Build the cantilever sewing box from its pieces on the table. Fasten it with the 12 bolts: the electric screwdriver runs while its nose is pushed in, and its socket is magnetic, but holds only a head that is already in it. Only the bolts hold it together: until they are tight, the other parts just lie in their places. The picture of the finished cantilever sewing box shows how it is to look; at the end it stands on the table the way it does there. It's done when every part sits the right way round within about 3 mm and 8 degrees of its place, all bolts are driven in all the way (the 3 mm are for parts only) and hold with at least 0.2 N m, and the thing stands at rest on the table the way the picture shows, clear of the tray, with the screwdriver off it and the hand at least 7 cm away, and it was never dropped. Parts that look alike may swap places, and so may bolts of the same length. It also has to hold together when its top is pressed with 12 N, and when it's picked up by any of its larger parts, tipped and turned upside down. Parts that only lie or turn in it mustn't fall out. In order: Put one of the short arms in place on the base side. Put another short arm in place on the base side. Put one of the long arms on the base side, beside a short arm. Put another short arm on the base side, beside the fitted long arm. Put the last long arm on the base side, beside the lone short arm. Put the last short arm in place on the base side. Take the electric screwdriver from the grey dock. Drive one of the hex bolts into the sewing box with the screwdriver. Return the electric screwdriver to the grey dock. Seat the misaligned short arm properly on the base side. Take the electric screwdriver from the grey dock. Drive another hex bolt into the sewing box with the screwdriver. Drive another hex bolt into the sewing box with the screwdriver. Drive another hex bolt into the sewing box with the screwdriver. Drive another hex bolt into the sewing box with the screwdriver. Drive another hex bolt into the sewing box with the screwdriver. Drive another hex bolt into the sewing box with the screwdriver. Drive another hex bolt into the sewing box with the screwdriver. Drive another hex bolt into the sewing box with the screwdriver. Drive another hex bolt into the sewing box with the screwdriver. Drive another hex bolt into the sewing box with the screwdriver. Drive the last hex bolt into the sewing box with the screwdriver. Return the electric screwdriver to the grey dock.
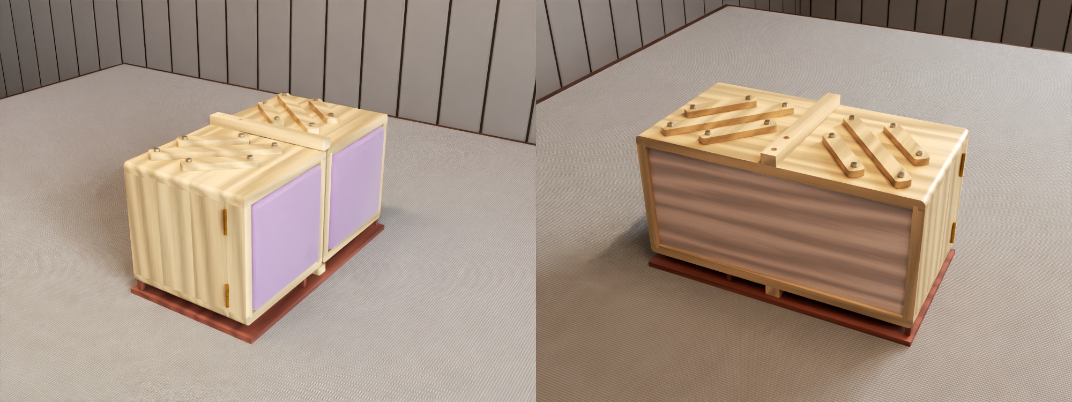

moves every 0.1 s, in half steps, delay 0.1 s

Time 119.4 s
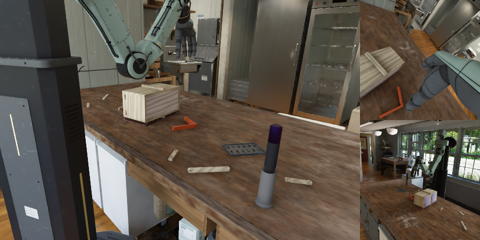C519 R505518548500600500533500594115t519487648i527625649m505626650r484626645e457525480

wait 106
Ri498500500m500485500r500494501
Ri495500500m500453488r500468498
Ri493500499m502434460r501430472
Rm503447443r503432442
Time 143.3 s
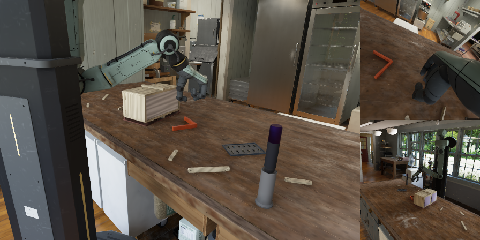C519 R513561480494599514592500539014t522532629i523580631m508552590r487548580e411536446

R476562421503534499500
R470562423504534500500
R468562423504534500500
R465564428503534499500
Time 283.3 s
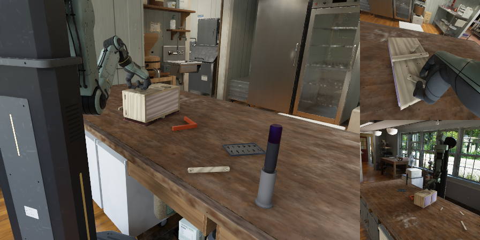C519 R448564556486595529597507523008t522537629i523576631m508552589r487549579e422554455

R478494498
R476500497
R482504496
R489508498
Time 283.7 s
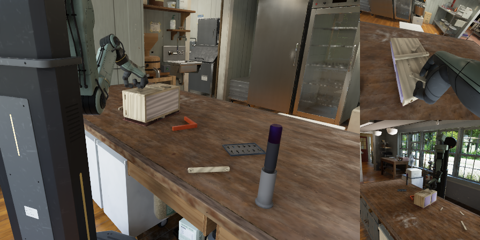C519 R444563555486595529597507523008t522537629i523576631m508552589r487549580e422554455

R497510498
R501510498
R500506500
hold
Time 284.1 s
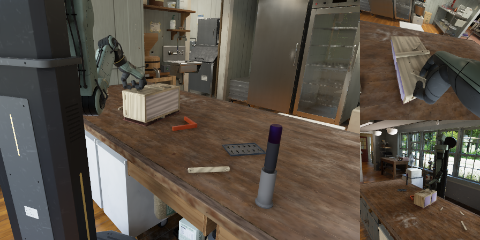C519 R443564555486595529597507523008t522537629i524575631m508552589r487549580e422555454

R499504502
hold
hold
hold
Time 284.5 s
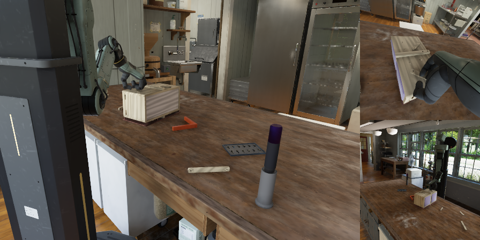C519 R443565555486595529597507523007t522537629i524575630m508552589r487549580e422555454

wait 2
R499498502
R501492498
R506480490500500500500
R513470480498500496500t500499500i500501500
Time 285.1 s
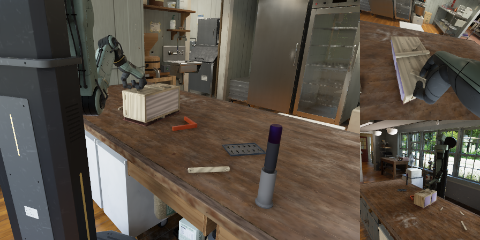C519 R443563554486595528597507523008t522537629i523576631m508552589r487549580e422555454

R525468464496500491500
R532474452496500488500
R529484457496500491500
R521490471497500493500
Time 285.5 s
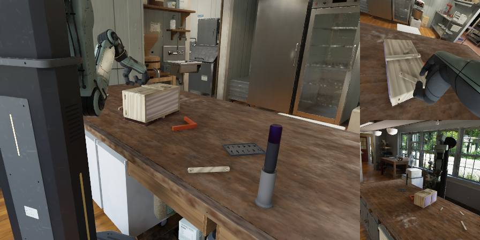C519 R449557546492596526597501523009t522536629i523576631m508552589r487549580e422555451

R511496486
hold
hold
hold
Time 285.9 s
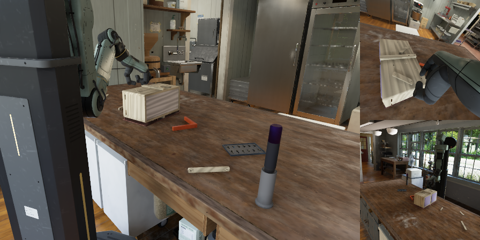C519 R451556543494597525597500523009t522536629i523576631m508552589r487549580e422555449

hold
hold
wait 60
R513494491500506500500t500497500i499503500
R535482477498516499500t500496500
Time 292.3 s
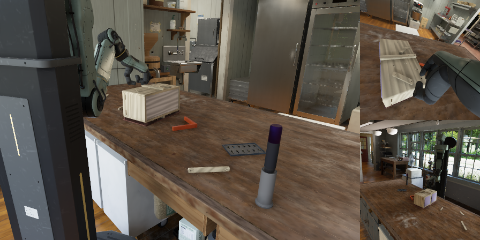C519 R451556543495597525597500522009t522536629i523577631m508552589r487549580e422555449

R557480462500524500500
R571492450500530500500i500501499
R582500445498532499500
R588500446498534499500
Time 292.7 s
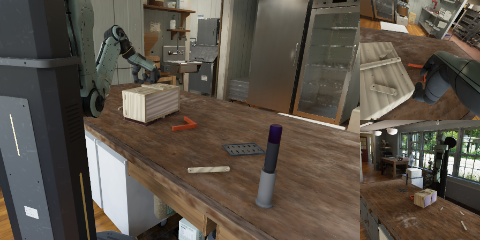C519 R465553534499597526600500503014t522532629i523579630m508552589r487549580e422555449

R588500446498534499500
R586500445498536499500
R584500444499536497500
R583500443499534497500
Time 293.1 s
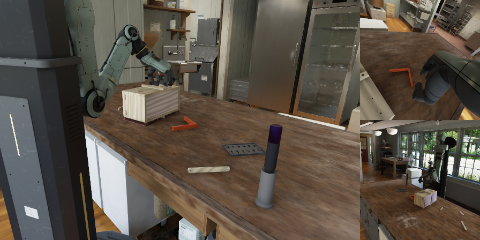C519 R484553522505597525597501478014t522532629i523580630m508552589r487549580e423555450

R583500443498534499500
R583498446497536498500
R575498452498532496500
R559498462499526497500
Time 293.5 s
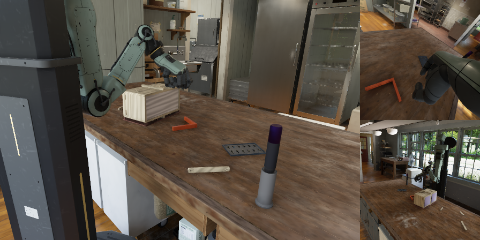C519 R502553509511597523589500454014t522532629i523580630m508552589r487549580e426554454

R536500476498516499500
R514500490
hold
R500500500499502497500
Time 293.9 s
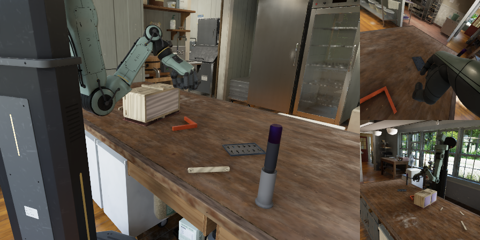C519 R509553505514597521584500446014t522532629i523580630m508552589r487549580e430554456

hold
hold
hold
hold
R498500503 B499500504
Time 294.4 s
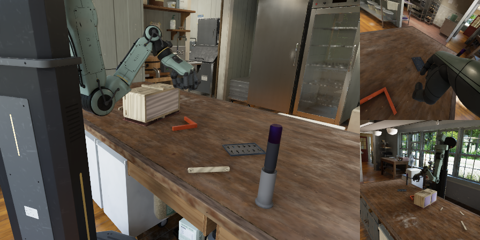C519 R509553505515597521583499445014t522532629i523580630m508552589r487549580e429554456

R496500507500498500500 B498500510
R490498513500496500500 B497500517
R485498517500494500500 B496500524
R482500517500494500500 B494500530
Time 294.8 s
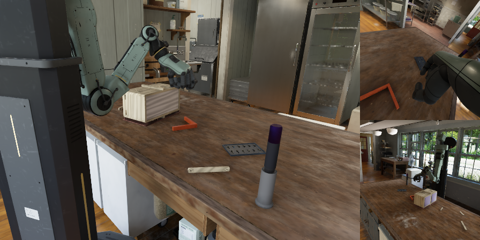C519 R504553509514597522586499450014t522532629i523580630m508552589r487549580e428554456

R483500515500494500500 B493500536
R483500515500494500500 B492500541
R484500514500494500500 B491500547
R483500513 B490500551
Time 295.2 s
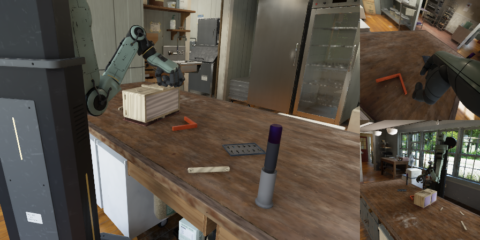C519 R490553519510597523593499464014t522532629i523580630m508552589r487549580e424554454

R484500511502496501500 B489499555
R487500509502496501500 B488499559
R489498507500496500500 B488499562
R490498505500496500500 B488499563
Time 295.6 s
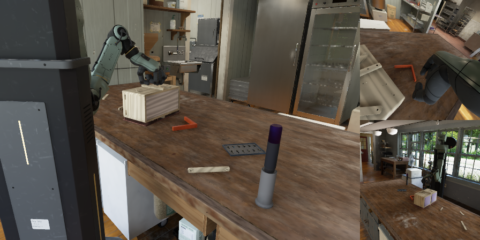C519 R468553528505597525599499484014t522532629i523580630m508552589r487549580e417554451

R491500504 B487499565
R493502503 B487499567
R494500501500498500500 B487499567
B487499567
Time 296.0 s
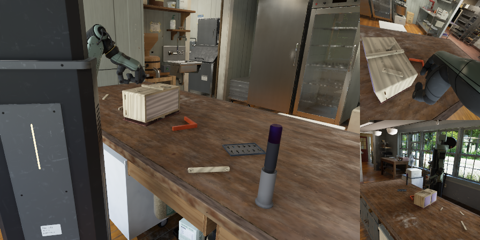C519 R443553531499597525600499506014t522532629i523580630m508552589r487549580e411554445

B487499566
B487499565
R504500498 B487499562
R508500498500502500500 B488499559
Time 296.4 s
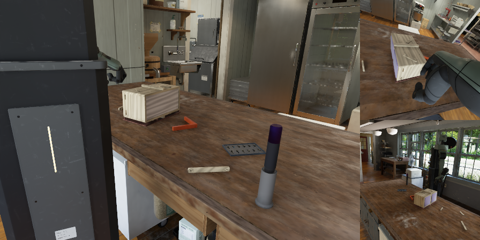C519 R420553529494597525596499527014t522532629i523580630m508552589r487549580e407554438

R512500500 B489499556
R511500502499502502500 B490499552
R512500503499504502500 B491499547
R515500502500504500500 B492499542
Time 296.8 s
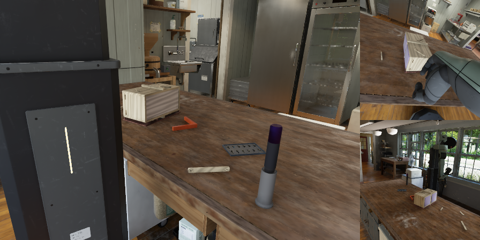C519 R404553524490597523591500541014t522532629i523580630m508552589r487549580e404554432

R518500502500504500500 B493500537
R520500503500504500500 B494500532
R518500504500504500500 B495500526
R520500505500506500500 B496500519
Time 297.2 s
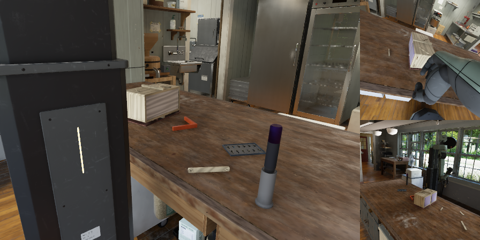C519 R397553520488597522588500548014t522532629i523580630m508552589r487549580e403554428

R523500505501506498500 B498500513
R524500503501506498500
R521500504500506500500 B502500502
R518500504 B507500500
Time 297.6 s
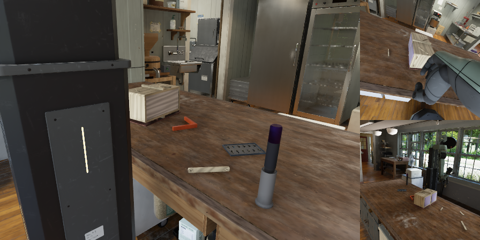C519 R399553520489597523588499547014t522532629i523580630m508552589r487549580e403554427

R512500503500502500500 B513500500
R505502503 B520500500
R501502503 B526500501
B532500501
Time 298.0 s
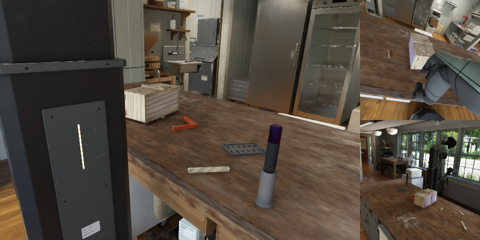C519 R397553525488597523589500546014t522532629i523580630m508552589r487549580e400554431

R497500501 B537500501
B543500501
B547500501
B552500500
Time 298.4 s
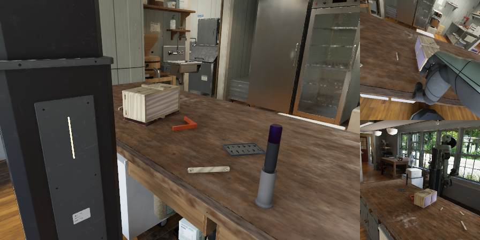C519 R385553538489597523589499546014t522532629i523580630m508552589r487549580e389554443

R499500502500502500500 B555500500
B558500501
B560500501
B562500500
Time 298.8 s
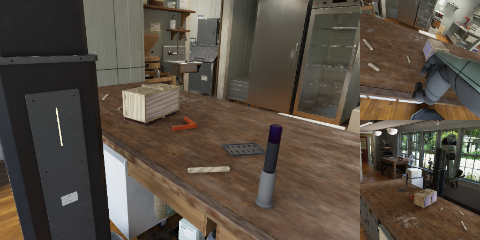C519 R368553557489597523589499545014t522532629i523580630m508552589r487549580e373554461

B563500500
B564500500
B563500500
B562500500
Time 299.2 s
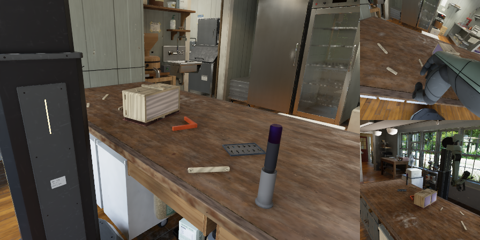C519 R349553578489597523589499545014t522532629i523580630m508552589r487549580e355554482

B561500501
B559500501
B556500500
B552500500
